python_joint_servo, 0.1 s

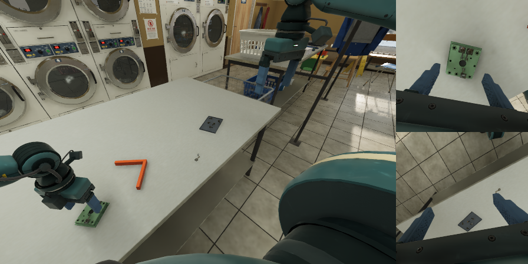R joints -5 116 20 95 118 -101 13, 369 -453 345, 0 0 -100, 0 100 0, 110. L joints 93 35 -107 99 -90 74 27, 461 145 59, 0 0 -100, -59 -81 0, 79. Torso joints 329. Base. Head -30 38. Camera 104 -43 509, 68 -39 -62, -50 -87 0
right.servo_j([-0.083, 2.026, 0.357, 1.655, 2.055, -1.770, 0.235])
right.gripper.move(0.110)
left.servo_j([1.615, 0.619, -1.871, 1.727, -1.576, 1.297, 0.467])
left.gripper.move(0.079)
torso.move(0.329)
base.move(0.000, 0.000, 0.000)
head.move(-0.522, 0.663)

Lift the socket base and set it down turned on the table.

left.servo_j([1.584, 0.611, -1.883, 1.712, -1.602, 1.271, 0.468])
